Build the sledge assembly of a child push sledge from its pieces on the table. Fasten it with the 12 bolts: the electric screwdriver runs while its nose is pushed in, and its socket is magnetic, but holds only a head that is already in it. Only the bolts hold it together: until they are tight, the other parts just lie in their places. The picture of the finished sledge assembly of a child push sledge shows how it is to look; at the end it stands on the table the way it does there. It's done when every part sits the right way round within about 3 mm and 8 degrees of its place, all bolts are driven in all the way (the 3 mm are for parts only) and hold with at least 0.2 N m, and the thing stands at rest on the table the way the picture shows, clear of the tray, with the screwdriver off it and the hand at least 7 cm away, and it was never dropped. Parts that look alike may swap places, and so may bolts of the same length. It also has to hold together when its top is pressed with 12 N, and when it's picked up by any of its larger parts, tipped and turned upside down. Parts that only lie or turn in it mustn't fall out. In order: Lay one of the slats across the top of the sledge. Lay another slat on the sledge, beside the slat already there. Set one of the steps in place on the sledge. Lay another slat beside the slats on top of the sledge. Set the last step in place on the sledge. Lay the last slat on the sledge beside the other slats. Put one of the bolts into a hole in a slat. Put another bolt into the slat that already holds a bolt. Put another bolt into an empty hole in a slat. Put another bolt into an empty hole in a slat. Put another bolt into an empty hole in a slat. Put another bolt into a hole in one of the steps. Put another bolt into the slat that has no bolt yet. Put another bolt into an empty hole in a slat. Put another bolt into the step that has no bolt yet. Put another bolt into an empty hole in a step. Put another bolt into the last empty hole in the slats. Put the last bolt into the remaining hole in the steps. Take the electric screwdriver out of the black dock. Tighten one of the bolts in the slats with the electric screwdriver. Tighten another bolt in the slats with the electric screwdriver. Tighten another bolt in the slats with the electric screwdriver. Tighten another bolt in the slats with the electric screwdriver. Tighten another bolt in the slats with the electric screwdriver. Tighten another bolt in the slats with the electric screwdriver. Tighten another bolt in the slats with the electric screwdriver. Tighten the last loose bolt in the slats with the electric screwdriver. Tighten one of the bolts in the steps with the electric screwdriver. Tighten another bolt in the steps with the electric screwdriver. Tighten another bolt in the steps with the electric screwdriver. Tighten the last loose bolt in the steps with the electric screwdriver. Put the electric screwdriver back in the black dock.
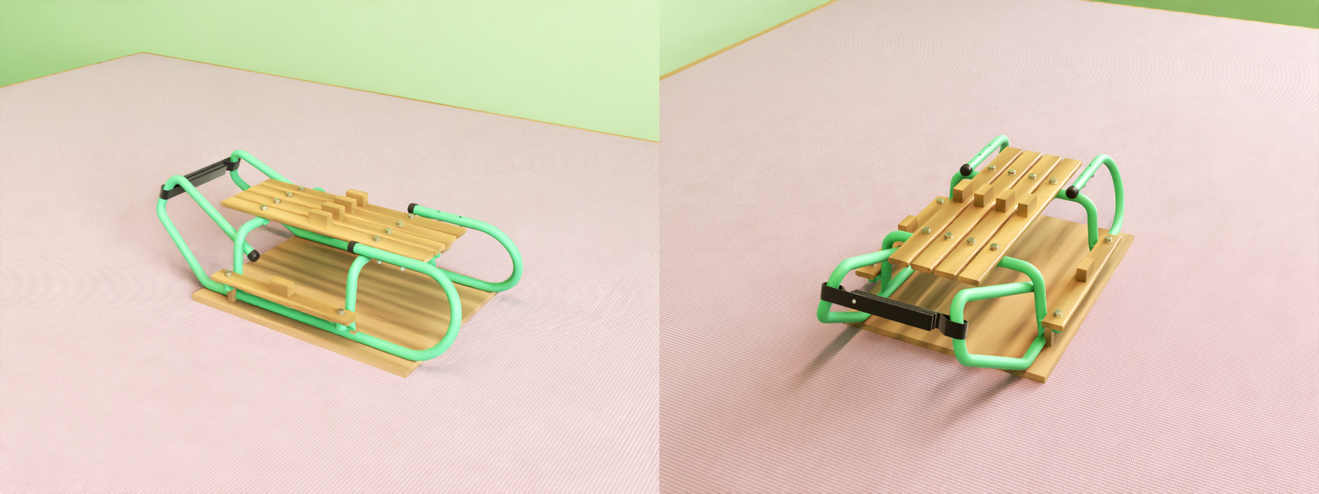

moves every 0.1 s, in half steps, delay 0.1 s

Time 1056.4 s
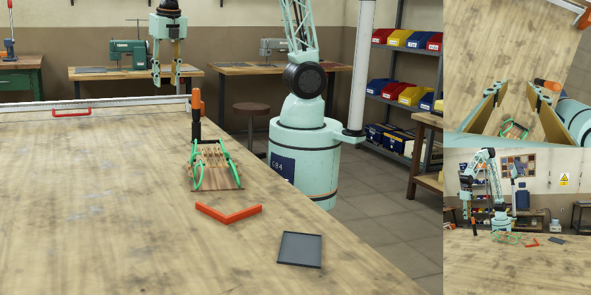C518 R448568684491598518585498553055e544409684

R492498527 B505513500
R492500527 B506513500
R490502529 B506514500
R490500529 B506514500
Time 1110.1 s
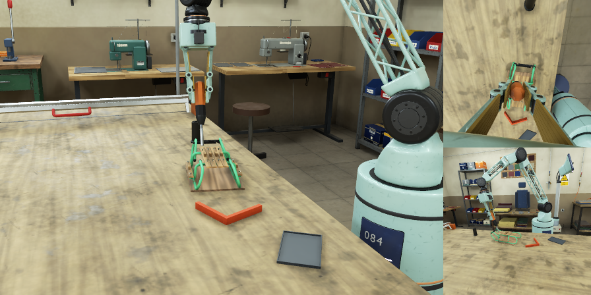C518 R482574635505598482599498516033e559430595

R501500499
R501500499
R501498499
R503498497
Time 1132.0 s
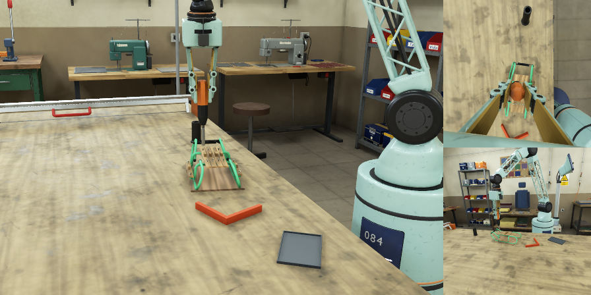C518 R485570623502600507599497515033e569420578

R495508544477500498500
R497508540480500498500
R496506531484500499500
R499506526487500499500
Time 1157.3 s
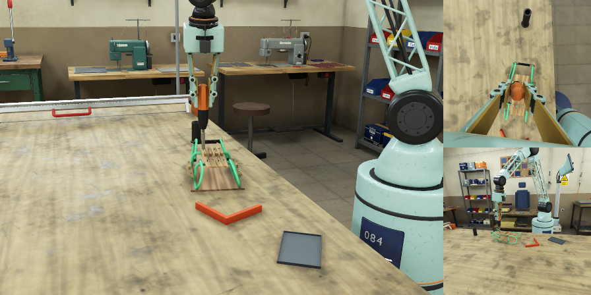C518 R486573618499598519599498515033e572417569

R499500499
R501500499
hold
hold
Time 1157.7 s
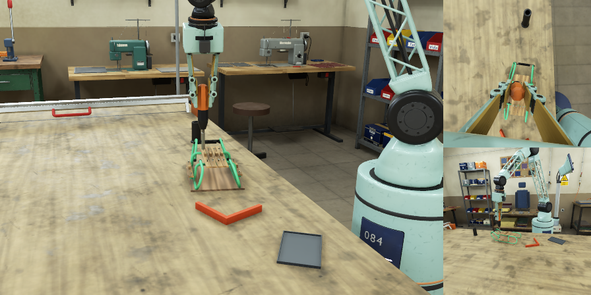C518 R486573618499598520599498515033e572417569

hold
hold
R501500501
hold
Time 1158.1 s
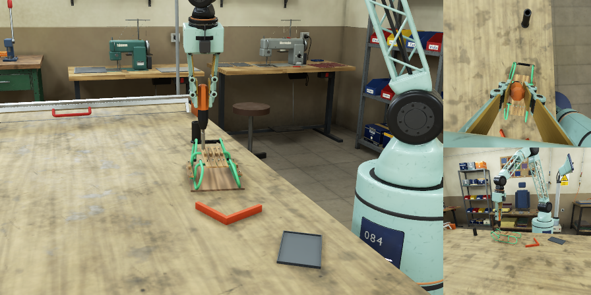C518 R486573618499598520599498515033e572417569

hold
hold
hold
hold
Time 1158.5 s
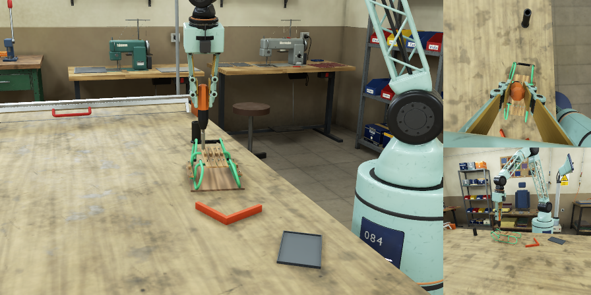C518 R486573618499598519599498515033e572417569

hold
hold
hold
hold
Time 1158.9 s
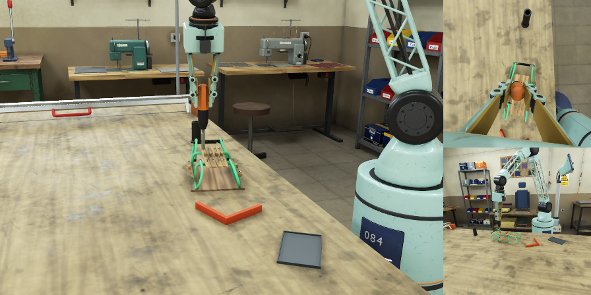C518 R486573618499598519599498515033e572417569

hold
hold
hold
hold
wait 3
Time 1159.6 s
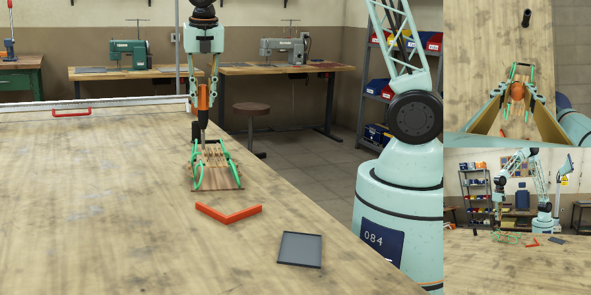C518 R486573618499598519599498515033e572417569

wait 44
R500502500
R500504500
R499506501
R500508503
hold
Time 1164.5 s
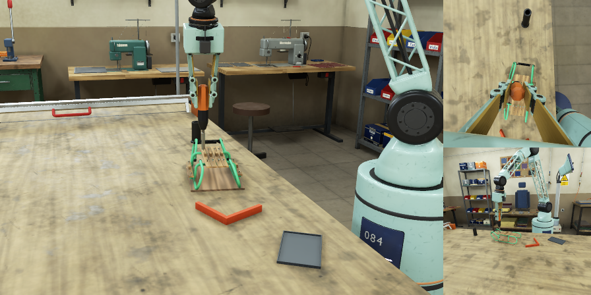C518 R486574618499598519599498515033e571417569

R500506500
R500506500
hold
hold
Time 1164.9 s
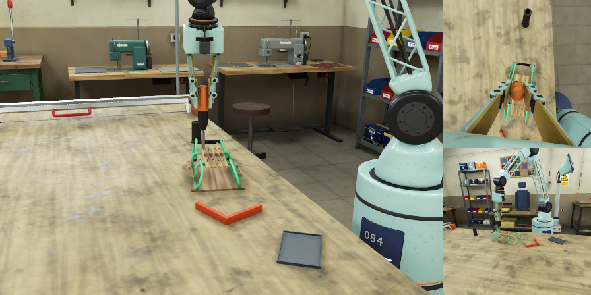C518 R486574618499598519599498516033e571418569

hold
hold
hold
R501506501
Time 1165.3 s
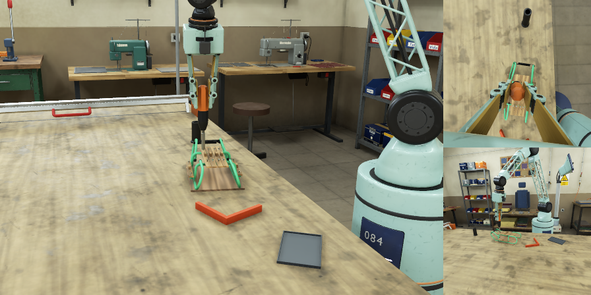C518 R486574618499598519599498515033e571418569

hold
hold
hold
R500506500
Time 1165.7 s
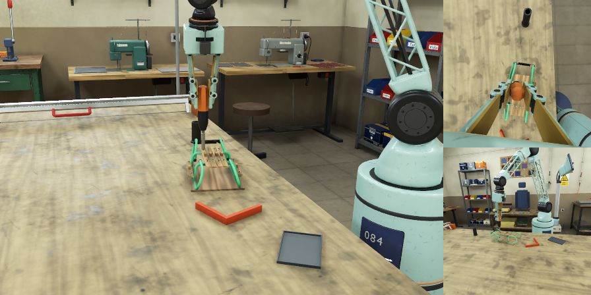C518 R486574618499598519599498515033e571417569

hold
hold
hold
hold
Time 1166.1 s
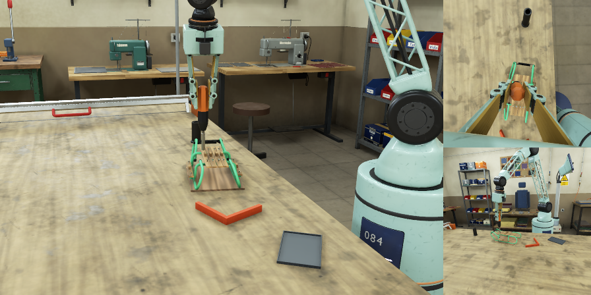C518 R486575618499598519599498516033e571418569

hold
hold
hold
hold
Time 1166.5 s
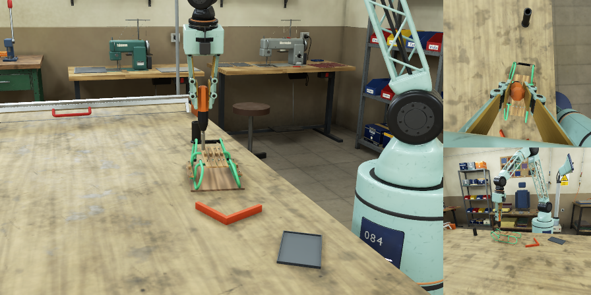C518 R486575618499598519599498516033e571418569

R501506501
hold
hold
hold
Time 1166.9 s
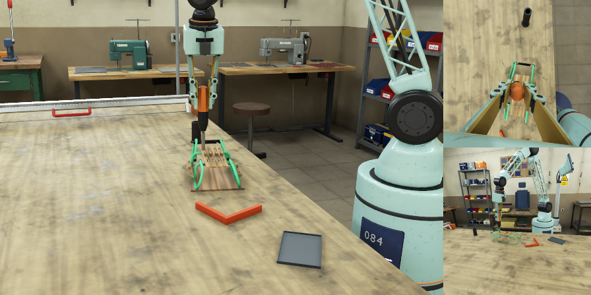C518 R486575618499598519599498516033e571418569

hold
R500506500
hold
hold
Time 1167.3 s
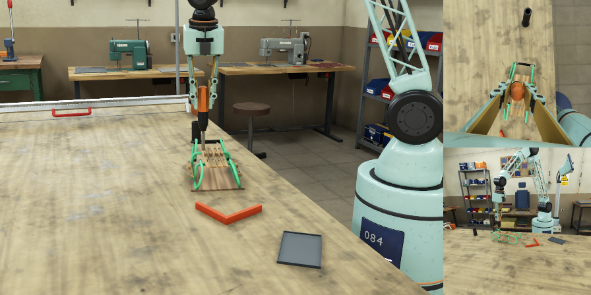C518 R486575618499598519599498516033e571418569

hold
hold
hold
hold
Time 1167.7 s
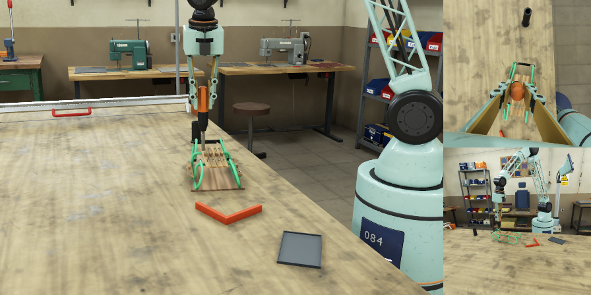C518 R486575618499598519599498516033e571418569

hold
hold
hold
hold
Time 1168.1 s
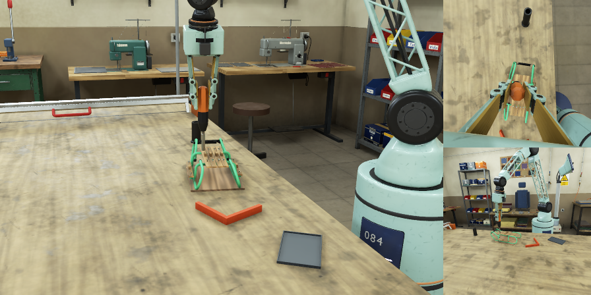C518 R486575618499598519599498516033e571418569

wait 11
R501502501
R501500501
R501498501
R500498500
hold
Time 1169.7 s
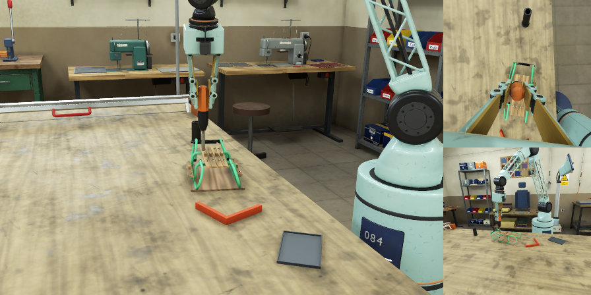C518 R486574618499598519599498515033e571417569

hold
hold
hold
hold
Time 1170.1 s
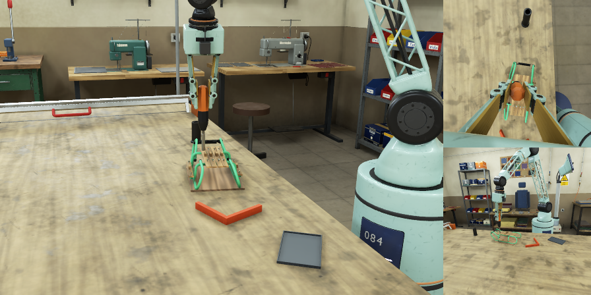C518 R486574618499598519599498516033e571417569

hold
hold
hold
hold
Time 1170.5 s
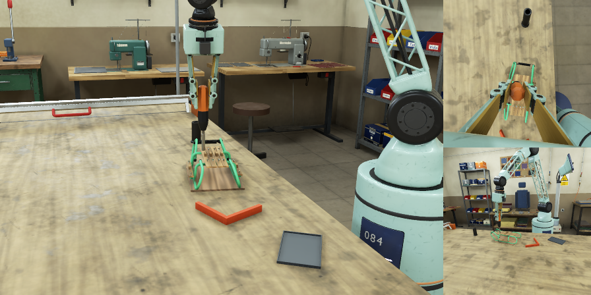C518 R486574618499598519599498515033e571417569

hold
hold
hold
hold
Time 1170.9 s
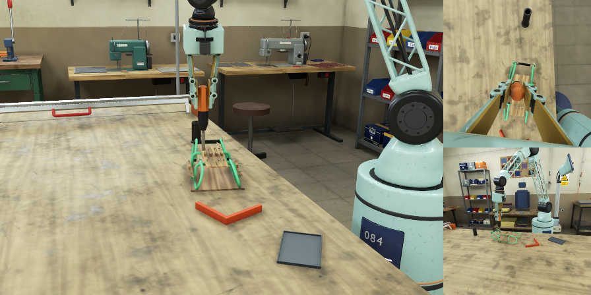C518 R486574618499598520599498515033e571417569

hold
hold
hold
hold
